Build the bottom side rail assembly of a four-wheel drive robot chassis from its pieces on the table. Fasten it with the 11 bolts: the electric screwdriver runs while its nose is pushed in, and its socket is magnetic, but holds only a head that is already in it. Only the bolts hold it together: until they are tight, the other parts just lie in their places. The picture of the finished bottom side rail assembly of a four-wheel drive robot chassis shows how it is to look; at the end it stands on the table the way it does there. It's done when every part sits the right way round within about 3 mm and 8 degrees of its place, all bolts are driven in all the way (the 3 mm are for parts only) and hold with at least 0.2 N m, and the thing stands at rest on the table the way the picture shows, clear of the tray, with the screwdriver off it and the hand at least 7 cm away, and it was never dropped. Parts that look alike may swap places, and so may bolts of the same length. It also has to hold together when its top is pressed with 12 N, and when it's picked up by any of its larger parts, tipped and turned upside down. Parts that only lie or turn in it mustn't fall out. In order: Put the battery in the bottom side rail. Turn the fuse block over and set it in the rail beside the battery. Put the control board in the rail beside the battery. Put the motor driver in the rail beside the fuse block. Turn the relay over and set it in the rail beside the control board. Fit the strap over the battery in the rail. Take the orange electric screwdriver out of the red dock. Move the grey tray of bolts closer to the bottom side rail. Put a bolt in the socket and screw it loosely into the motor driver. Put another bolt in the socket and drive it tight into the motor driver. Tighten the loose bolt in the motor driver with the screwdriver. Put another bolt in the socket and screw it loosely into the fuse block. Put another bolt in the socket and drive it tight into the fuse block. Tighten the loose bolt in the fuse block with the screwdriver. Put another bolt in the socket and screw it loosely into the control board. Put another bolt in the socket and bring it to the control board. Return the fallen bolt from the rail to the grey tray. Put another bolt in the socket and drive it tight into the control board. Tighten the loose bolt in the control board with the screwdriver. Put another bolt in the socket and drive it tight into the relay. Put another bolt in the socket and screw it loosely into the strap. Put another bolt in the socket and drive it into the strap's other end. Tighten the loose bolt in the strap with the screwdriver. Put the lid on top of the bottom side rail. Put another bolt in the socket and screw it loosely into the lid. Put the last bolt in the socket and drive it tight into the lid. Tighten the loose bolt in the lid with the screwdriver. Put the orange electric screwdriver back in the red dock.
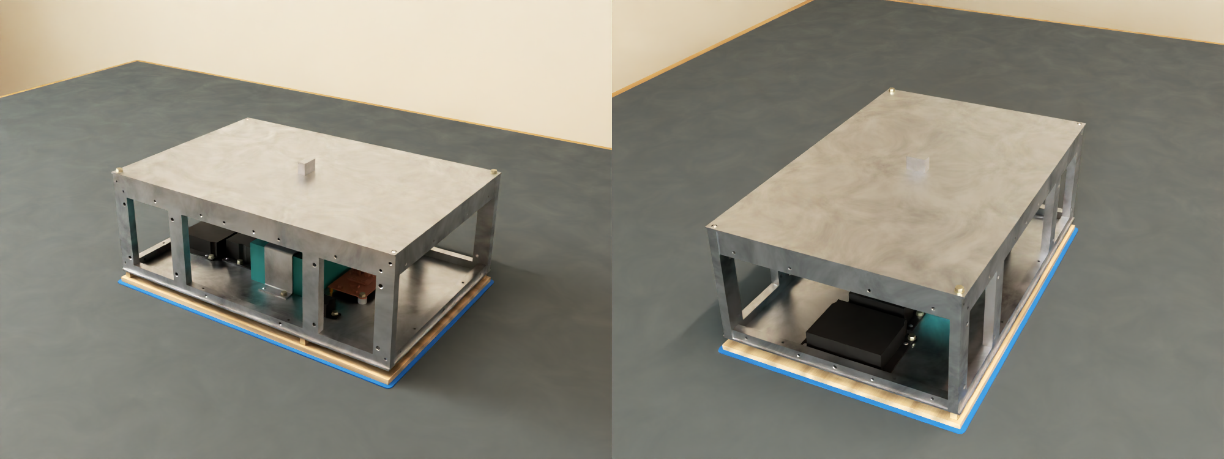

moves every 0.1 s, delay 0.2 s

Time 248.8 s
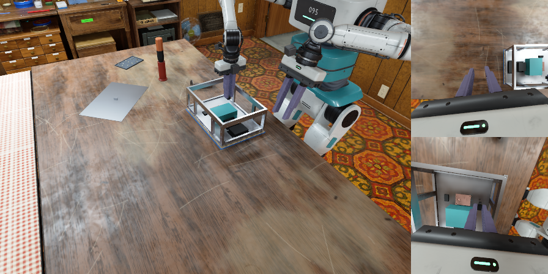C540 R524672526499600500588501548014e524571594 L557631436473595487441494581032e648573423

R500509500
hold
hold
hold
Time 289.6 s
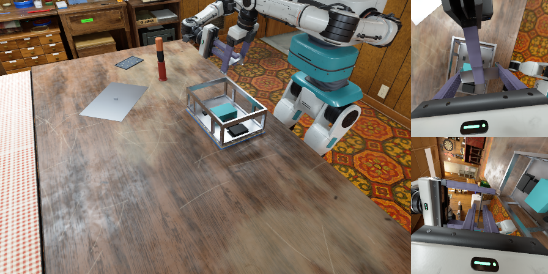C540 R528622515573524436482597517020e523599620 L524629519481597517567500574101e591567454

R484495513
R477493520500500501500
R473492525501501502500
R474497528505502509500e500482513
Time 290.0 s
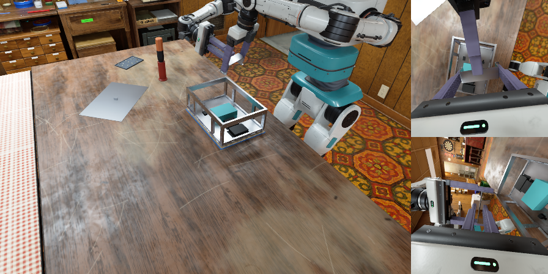C540 R521620521573525436482597517020e523597620 L524629519481597517567500574101e591567454

R477504530509504516500 Le500499500
R480508531512505521500e507475529 L499502498499501499500
R483510531514505524500 L498506496498503499500e497499502
R484514530515505524500e511481530 L496517492496506497500
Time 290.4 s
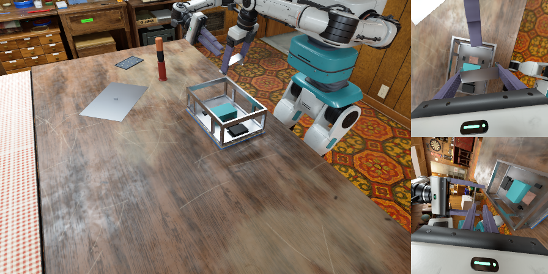C540 R511620534561546436464588529020e524588629 L524629518481597517567500574101e591568455

R484511529514505524500 L492523487493509496500
R484513529515505524500 L490533483491513494500
R482510529515505524500 L488537480490515493500
R482509529516504523500 L490538480491514494500
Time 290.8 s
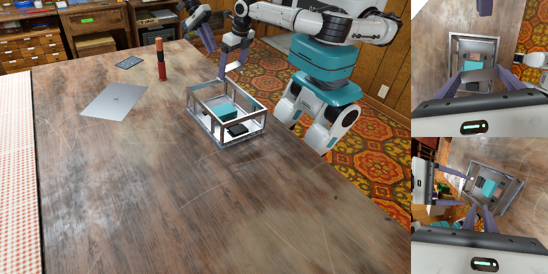C540 R504626547534577446439561550020e529580641 L521639513490599510577501564101e587571459

R483509529516504523500 L492537483493511495500
R483509529516504523500 L495535488495507497500
R483508529516504522500 L498533493497504498500
R485506527515503519500 L499531497
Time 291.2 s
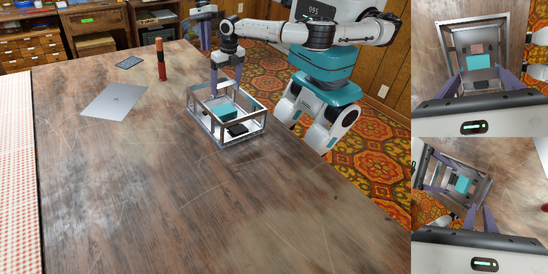C540 R497630560500594466428524565020e533575648 L518655506500600501587500550101e582580466

R488504523513502516500 L500529500
R492502517509502511500e503494502 L500523501
R495500510505502507500 L500516501
R497500505503501503500 L500508501
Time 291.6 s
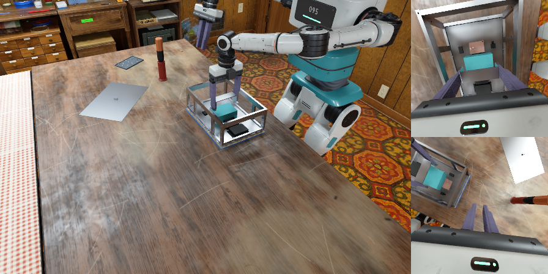C540 R491631570476596484428494569020e535573650 L518668506500600500587500548101e581586467

hold
hold
L500500500
hold
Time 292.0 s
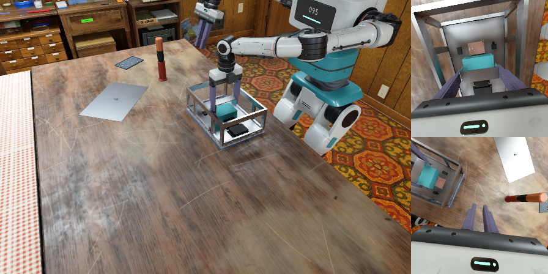C540 R491631571473595486429490570020e535572650 L518670506500600499587500549101e581587467

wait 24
L500502500500501500500
L499504501
L499506501
L499506500
L499505499500500501500
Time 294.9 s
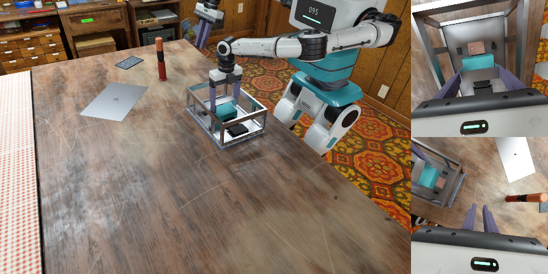C540 R491631571474595486429490570020e535572650 L518671506500600500588500548101e581588468

L499505500
L500506500
L500506500
L500506500
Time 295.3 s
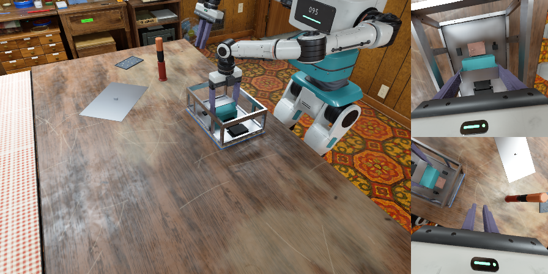C540 R491631571474595486429490570020e535572650 L517673506499600500588501548101e581589468

L500506500
L500506500
L499506500
L499506500
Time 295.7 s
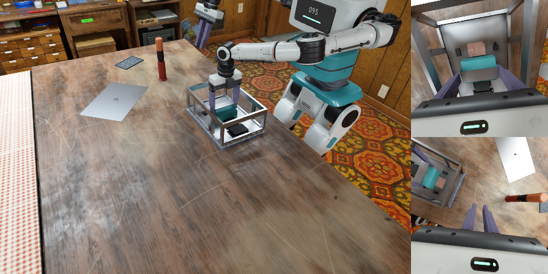C540 R491631571474595486429490570020e535572650 L517676506499600500588501548101e581591468

L500505500
L500505500
L500506500
L500506501
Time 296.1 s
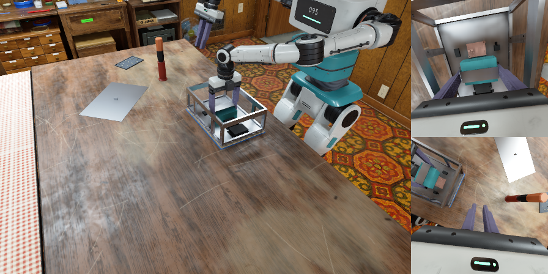C540 R491631571474595486429490570020e535572650 L517678506499600500588501548101e580592469

L499505501
L499504500
L500504500
L500504499
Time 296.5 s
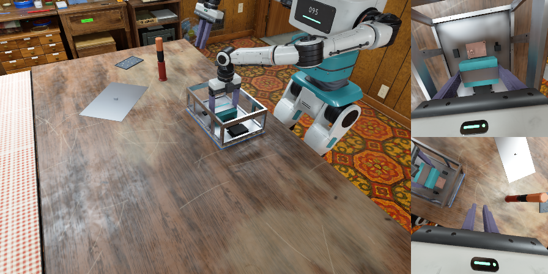C540 R491631571474595486429490570020e535572650 L517681506499600500588501548101e580594470

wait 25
L500503499
L500501499
hold
L500501498
hold
L501502498
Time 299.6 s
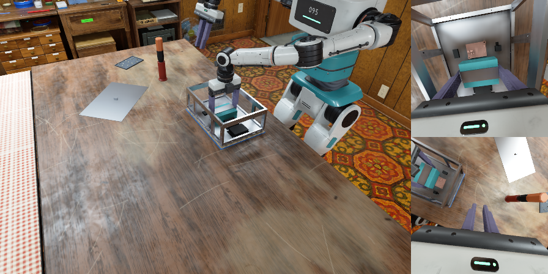C540 R491631571474595486429490570020e535572650 L517681506499600500588501548101e580594470

R500500500
L501501500
hold
L500501500
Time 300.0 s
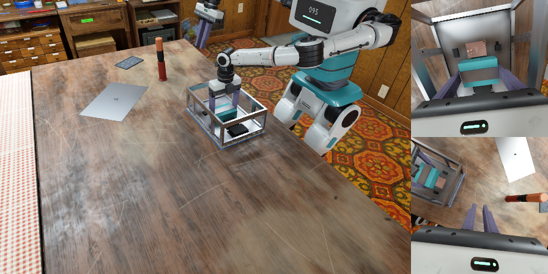C540 R491631571474595486429490570020e535572650 L517681506499600500588501548101e581594469

L499500500
L498500500
L499501500
L499502499
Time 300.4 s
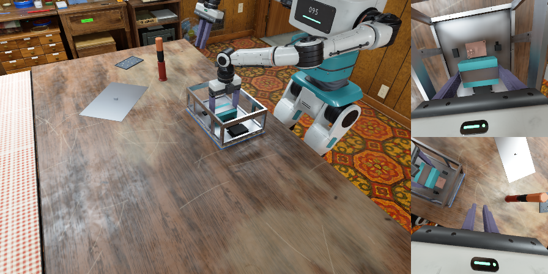C540 R491631571474595486429490570020e535572650 L517682506500600500588501548101e580594470

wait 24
L499502499500500500505
hold
L499502499500500500509
hold
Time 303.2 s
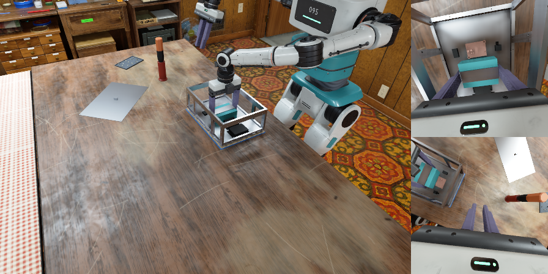C540 R491631571474595486429490570020e535572650 L517682506500600499588501548101e580594470

L499502499500500500514
hold
L500501501500500500488
hold
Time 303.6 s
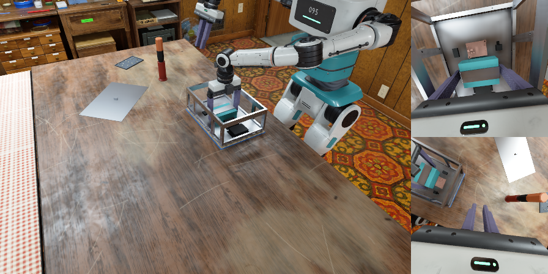C540 R491631571474595486429490570020e535572650 L517682506500600500588500548115e580595470

hold
hold
hold
hold
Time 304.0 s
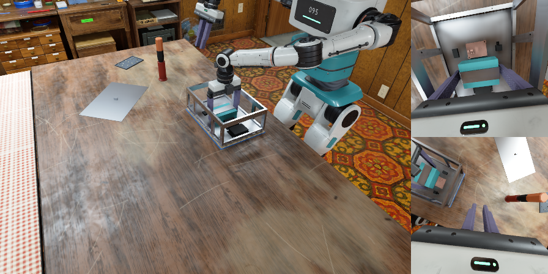C540 R491631571474595486429490570020e535572650 L517682506500600500588500548112e580595470

L500500499500500500509
hold
hold
hold
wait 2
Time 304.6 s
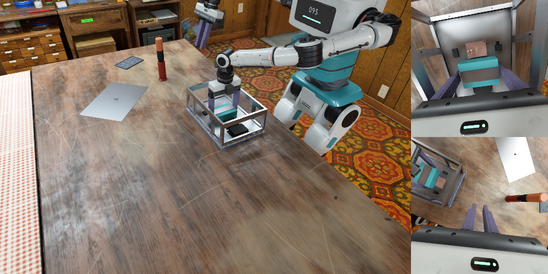C540 R491631571474595486429490570020e535572650 L517682506500600500588500548113e580595470

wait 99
L500496501
L500492501
L500482500
L500472499
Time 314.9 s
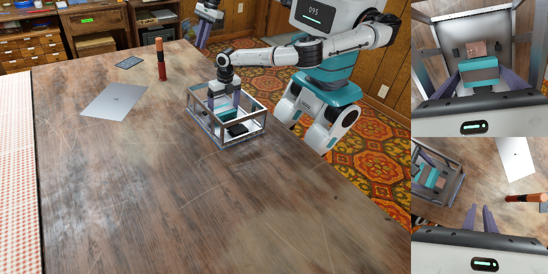C540 R491631571474595486429490570020e535572650 L517681506500600499588500548113e580594470

L500462499
L501456499
L503454496
L505454491
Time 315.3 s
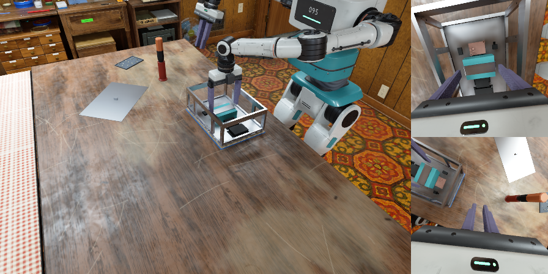C540 R491631571474595486429490570020e535572650 L517668506499600500588501548113e581588468

L508456485
L511459479
L515464475
L517467473
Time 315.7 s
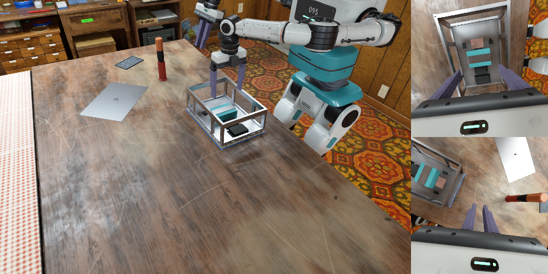C540 R491631571474595486429490570020e535572650 L520646500499600500588501548113e585575460

L519468471
L519468470
L518471473
L515476476e518486487
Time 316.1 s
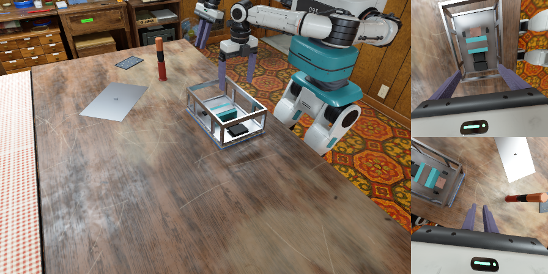C540 R491631571474595486429490570020e535572650 L527633489499600500588501548113e592570452

L511483482
L507488489
L503494495
L501498498
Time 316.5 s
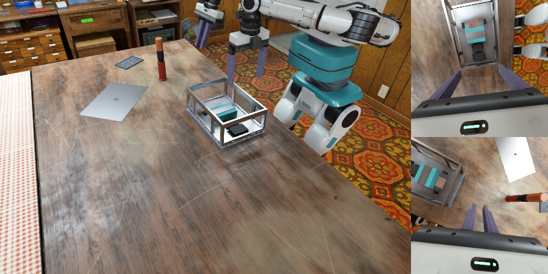C540 R491631571474595486429490570020e535573650 L533623479499600500588501548113e601564445

hold
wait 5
R500500501 L499500501 B499500496
R500500505500501500500 L497500504500501500500 B497500489
R501500512500502500500 L494500509500503500500 B494500479
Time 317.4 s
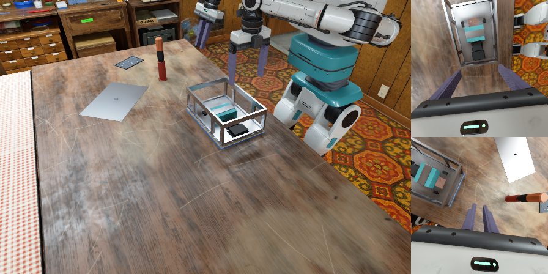C540 R491631571474595486429490570020e536573651 L533623479500600500588500548113e601564446

R502500518500503500500 L491500513500504500500 B491500470
R503500521500504500500 L490500515499504501500 B488500461
R504500521500504500500 L491500516499504501500 B486501452
R505499520500504500500 L492499516500504500500 B484501445
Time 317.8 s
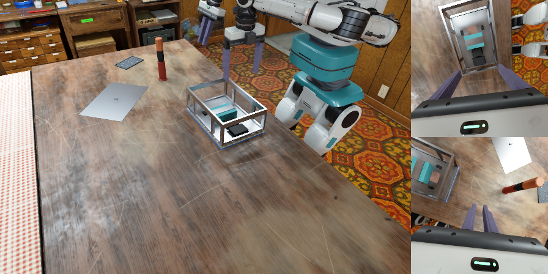C540 R494631585473596489435490575020e545574660 L529623489500600500592500539113e594564451

R506499518500504500500 L493499515500503500500 B482501439
R506500516500503500500 L494500514500503500500 B481501433
R506500514500503500500 L496500514500503501500 B479502427
R506500512500503500500 L497500512500503501500 B478502423
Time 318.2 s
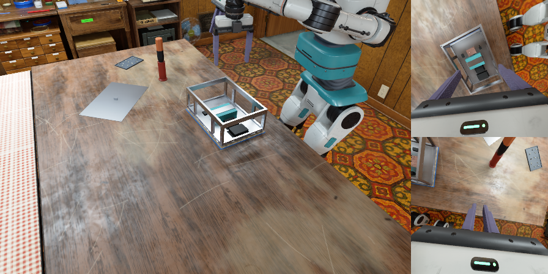C540 R513631622471595496456490589020e585577686 L522623521500600499599500516113e577564474

R506500510 L498499510 B477502421
R505500507500501500500 L499499507500501500500 B477501420
R503500504 L500500505501501500500 B477501419
R502500502501501500500 B477502420
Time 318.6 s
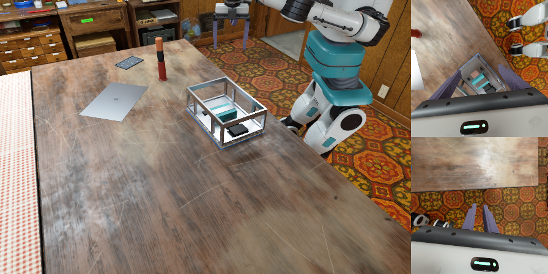C540 R539631653470595503478491597020e619578697 L525623553499600499600501492113e569564492

R501500500 B477502422
R499499497 L499500497 B478502425
R496500496500499500500 L499500495 B480501428
R493500496 L498500493500499500500 B481501433
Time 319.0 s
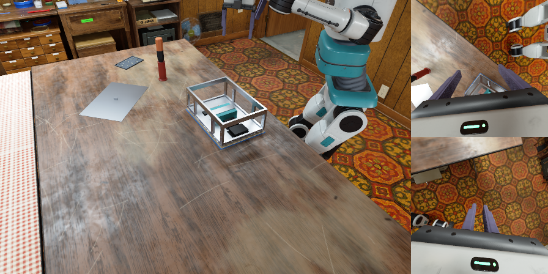C540 R580631680472595512507490599020e673578700 L538623588500600500593500464113e564564520

R491500495500498499500 L497500491500498500500 B483501440
R489500493500497499500 L496500489500497500500 B485501447
R486500492500497500500 L494500487500497500500 B487501455
R484500492500497500500 L494501486500497500500 B489500463
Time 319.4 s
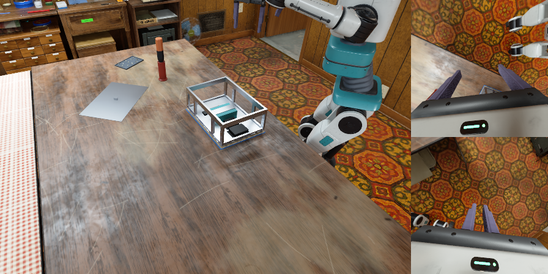C540 R607631690474595516522490597020e697578695 L551623605499600500586500450113e564564531

R483500492500496500500e485492501 L494500485500496500500 B491500471
R482500492500496500500 L493500484500496500500 B494500480
R481500492500496500500 L492500483500496500500 B497500490
R481500491500496500500 L491501482500496500500 B502500497
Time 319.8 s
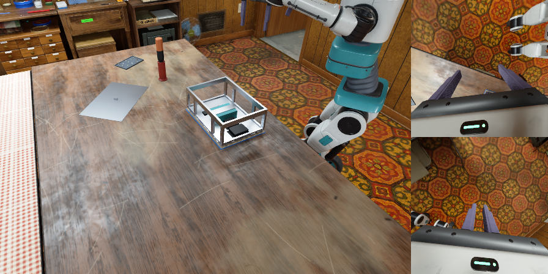C540 R620631691476595517528490595020e711575690 L559623611499600500583501444113e564564536

R484500493500497500500 L493501485500497500500 B510500498
R490500496 L496500492500498499500 B519500496
R497501500 L499501500 B528500492
R502501502 L501501504499501500500 B536500489
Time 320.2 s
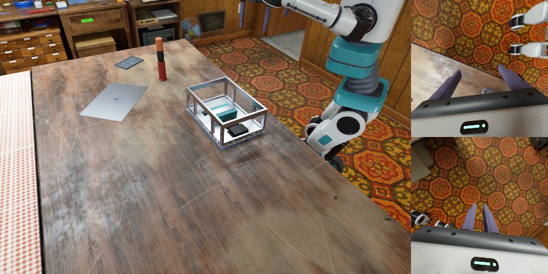C540 R614631690475595516525490596020e703573692 L555623607499600501585502447113e558564532

R504501503500501500500 L502501505 B544499487
R504501503 L501500505500501500500 B551499486
R504501502 L500501504 B557499485
R503501501500501500500 L500501503 B562499483
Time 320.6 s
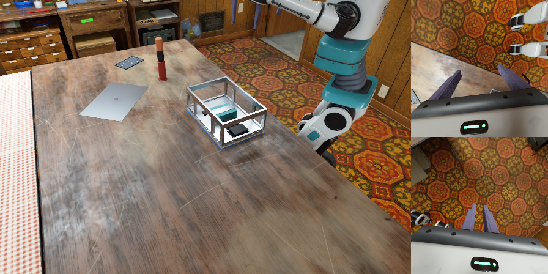C540 R605631702476595518529490595020e694573701 L543623621499600500583501444113e543564549

R503500501 L501500503500501500500 B566499482
L501500503 B568499481
R502500501 L501500502 B569499481
B568499481
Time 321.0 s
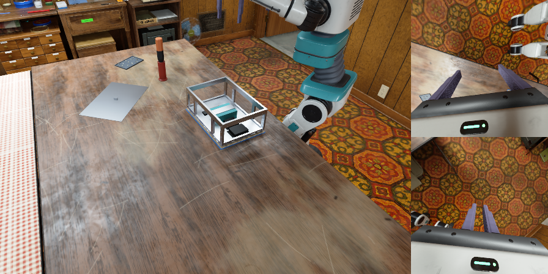C540 R592631722476595519535490593020e680574716 L525623646499600500579501439113e520564574

B567499481
B564499481
B561499483
R499500500 L500500499 B555499485
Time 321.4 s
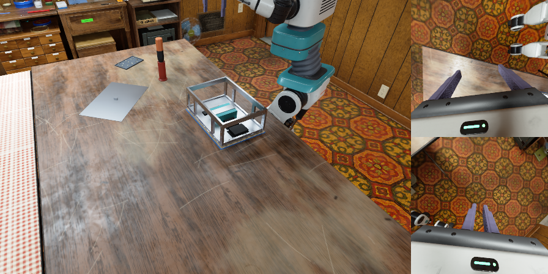C540 R577631743478595520540490591020e666574732 L506623672499600500575501434113e497564600

R497500499 L499500498 B549499486
R497500499 L499500497500499500500 B542499488
R497499499500499500500 L499500496 B535500490
R496499498 L498500495500499500500 B526500493
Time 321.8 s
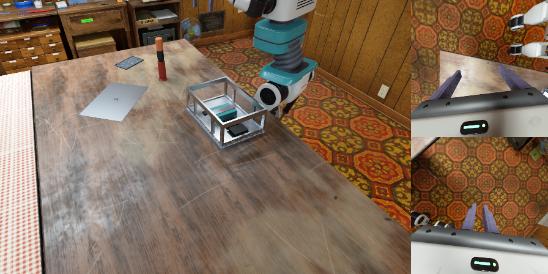C540 R566631761479595521544490589020e654574745 L492623692499600500572501431113e480564619

R495499497500499500500 L498499495 B517500495
R495499498500499500500 L498498495500499500500
R495500499 L498499495 B502500503
R492500497500498501500 L496499493500498500500 B502500510
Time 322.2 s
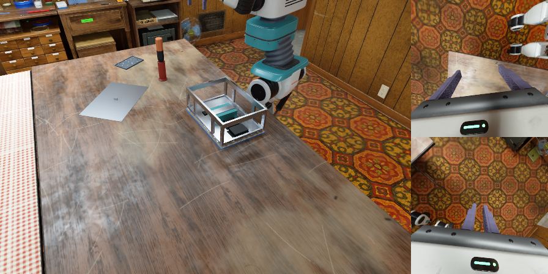C540 R560631768479596521545490589020e649573750 L485623700499600500572500431113e474564625

R487500496500497500500 L493500490500497500500 B504500518
R484500496500497500500 L491501488500497500500 B506500526
R483499495501496500500 L492501486500496500500 B509500534
R483500494501496500500e485494501 L493500486500496500500 B511501542
